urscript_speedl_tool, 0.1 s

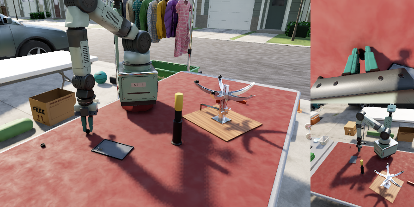R -308 522 909, 0 100 -8, 100 1 9, 17. Camera 548, 0 40 92, 100 -1 0

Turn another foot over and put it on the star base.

speedl(in_tool([0.007, -0.001, 0.005, -0.03, -0.53, 0.00]), a=5)
rq_move(218)
